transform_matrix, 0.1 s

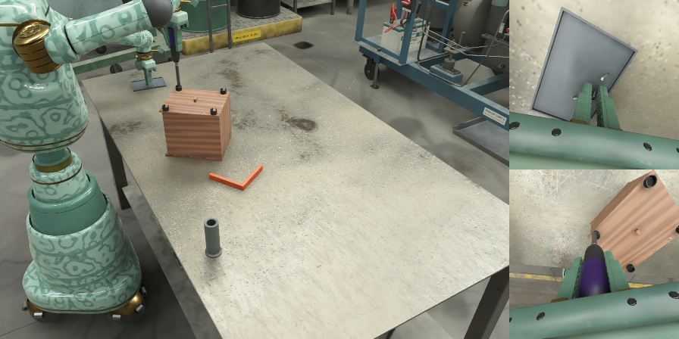R 480 -38 1107, -1 -1 -100, 34 -94 0, 30. L 480 404 778, 0 0 -100, 10 -100 0, 9. Base. Camera 7 -1523 1711, 37 71 -59, 88 -47 -1
right matrix: 0.939 0.343 -0.008 0.480 0.343 -0.939 -0.006 -0.038 -0.010 0.003 -1.000 1.107; gripper: 0.030
left matrix: 0.995 0.097 -0.002 0.480 0.097 -0.995 -0.003 0.404 -0.003 0.003 -1.000 0.778; gripper: 0.009
base: 0.000 0.000 0.000

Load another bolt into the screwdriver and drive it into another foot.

right matrix: 0.939 0.343 -0.008 0.480 0.343 -0.939 -0.006 -0.038 -0.009 0.003 -1.000 1.106; gripper: 0.000
left matrix: 0.995 0.097 -0.002 0.480 0.096 -0.995 -0.003 0.404 -0.003 0.003 -1.000 0.778; gripper: 0.010
